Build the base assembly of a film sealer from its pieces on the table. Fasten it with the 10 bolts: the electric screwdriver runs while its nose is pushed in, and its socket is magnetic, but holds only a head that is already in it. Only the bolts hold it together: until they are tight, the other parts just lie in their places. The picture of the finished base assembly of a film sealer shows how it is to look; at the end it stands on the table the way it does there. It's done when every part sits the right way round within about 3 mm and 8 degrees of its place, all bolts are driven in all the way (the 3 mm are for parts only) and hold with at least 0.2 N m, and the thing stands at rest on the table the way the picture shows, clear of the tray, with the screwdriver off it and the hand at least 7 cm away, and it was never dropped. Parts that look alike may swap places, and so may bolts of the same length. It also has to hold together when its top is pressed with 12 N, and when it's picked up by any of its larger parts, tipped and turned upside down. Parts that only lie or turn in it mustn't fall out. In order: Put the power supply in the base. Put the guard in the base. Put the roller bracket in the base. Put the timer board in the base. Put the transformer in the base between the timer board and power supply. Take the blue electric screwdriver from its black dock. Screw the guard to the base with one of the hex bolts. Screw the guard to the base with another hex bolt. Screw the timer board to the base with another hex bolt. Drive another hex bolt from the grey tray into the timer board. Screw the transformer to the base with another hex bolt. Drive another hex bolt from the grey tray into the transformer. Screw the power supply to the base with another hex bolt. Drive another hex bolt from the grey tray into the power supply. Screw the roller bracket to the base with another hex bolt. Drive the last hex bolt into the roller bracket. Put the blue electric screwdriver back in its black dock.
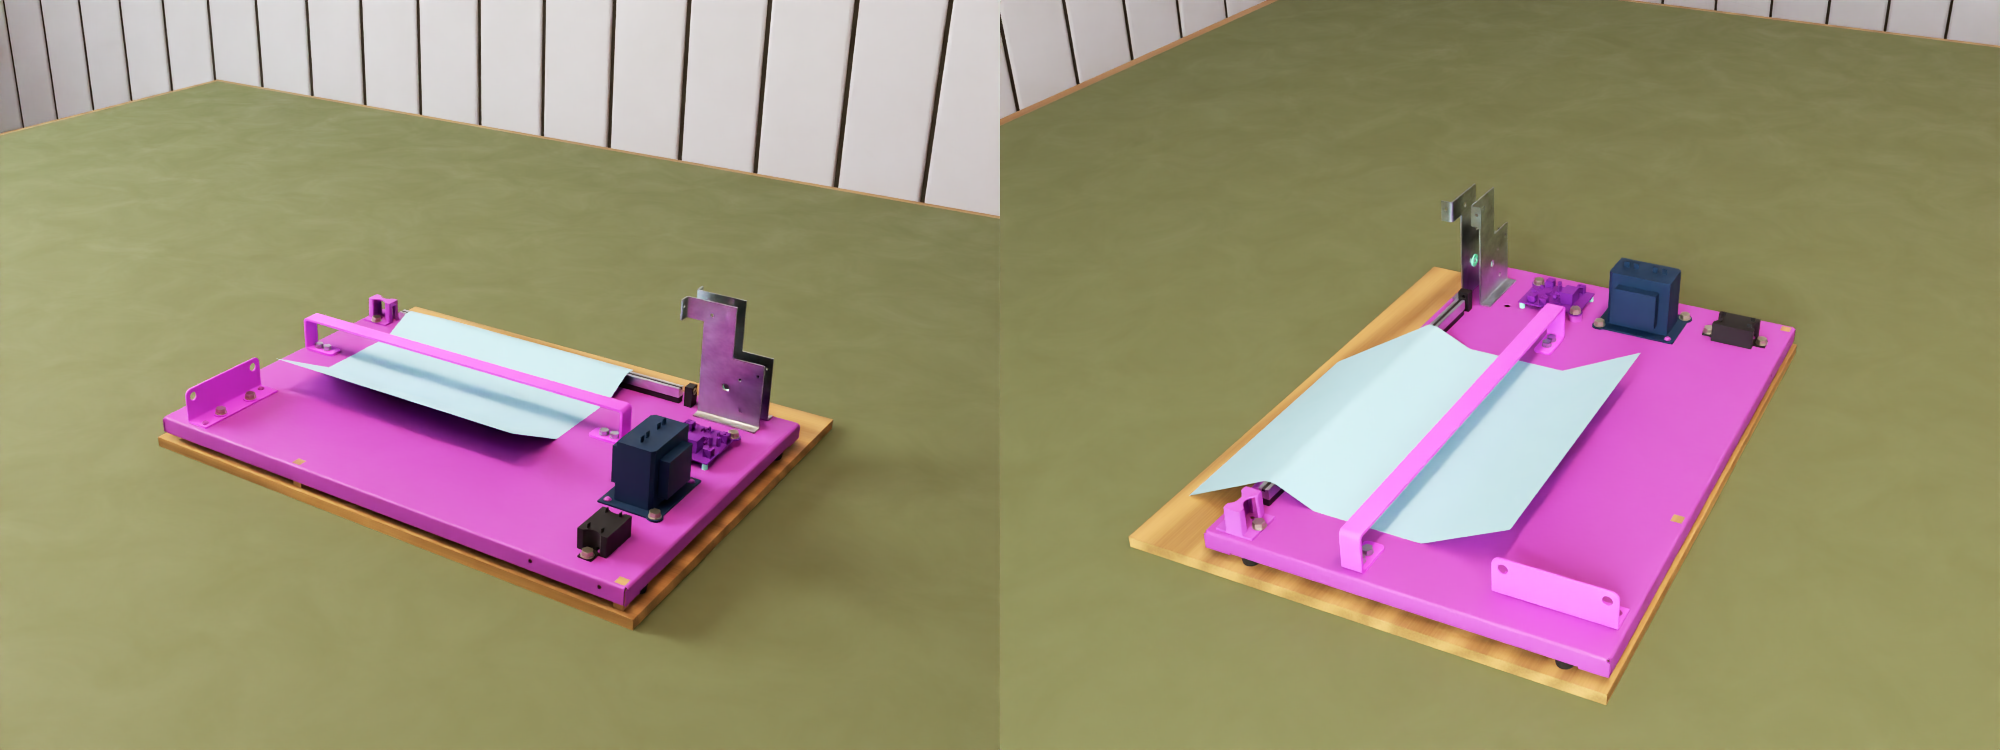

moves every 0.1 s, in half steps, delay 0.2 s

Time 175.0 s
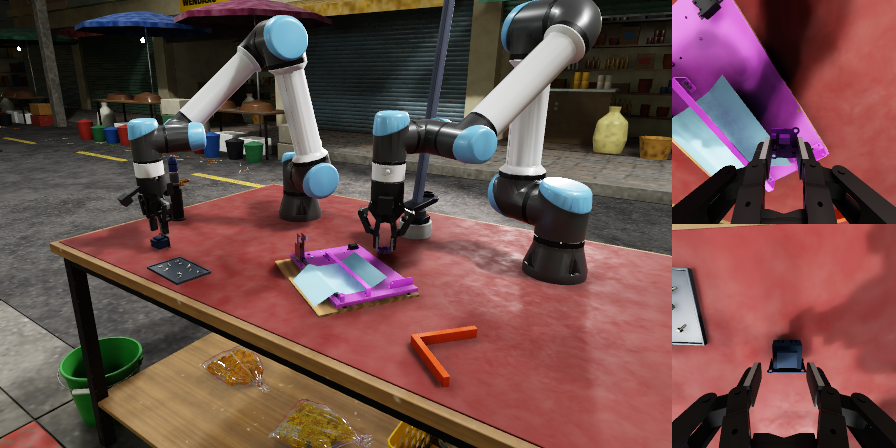C518 R374611562501600506421497562051 L528602509499600502598502479027

L425512551499558504500
L425512551501558504500
L421514552502556502500
L420516554502556502500
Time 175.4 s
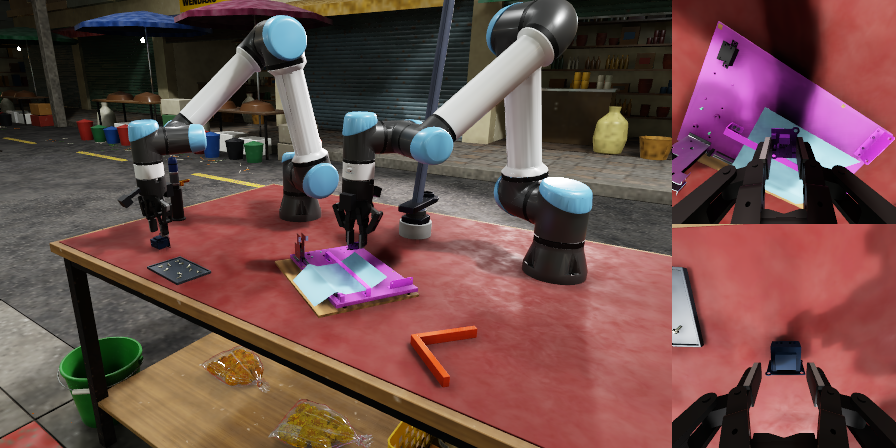C518 R374612562501600506421497562051 L511603519499600502579502439027

L427522553501554504500
R498500500 L438528544499536504500
L452532532500514502500
R500500500 L467526522
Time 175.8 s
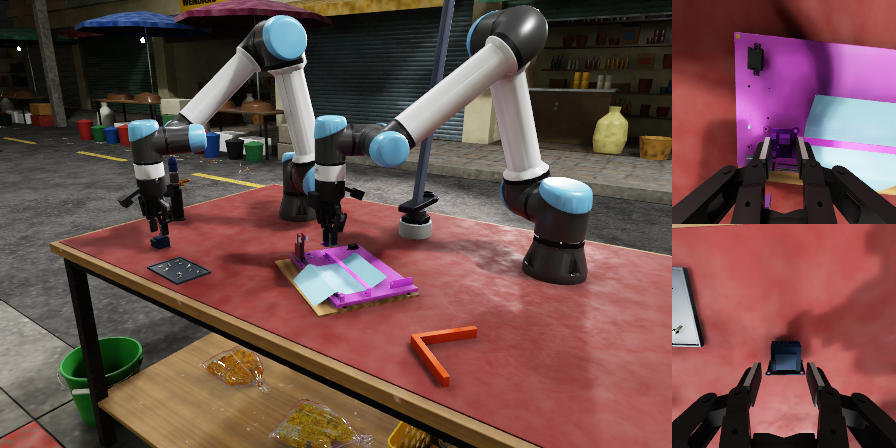C518 R374612562501600506421497562051 L495607532499600504546503411027

L482514514
L493506505
hold
hold
